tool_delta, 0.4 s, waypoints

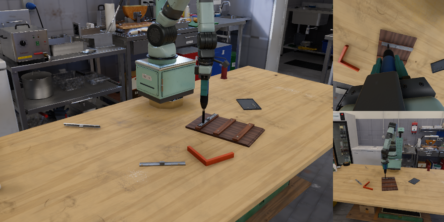R 170 467 1307, 1 100 0, 22 0 98, 36. Camera 647, 0 40 92, 100 0 0

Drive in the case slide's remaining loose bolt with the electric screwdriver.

R500500500500500500464
